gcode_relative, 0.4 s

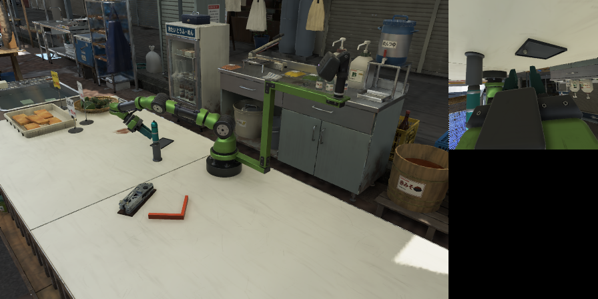R 125 -427 72, -53 54 -65, -64 -76 -11, 28. Camera 954 982 785, -62 -64 -45, -72 69 1

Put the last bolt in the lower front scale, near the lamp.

G91 G1 X-4.0 Y-3.6 Z-15.2 A0.7 B0.1 C1.7 S28.5
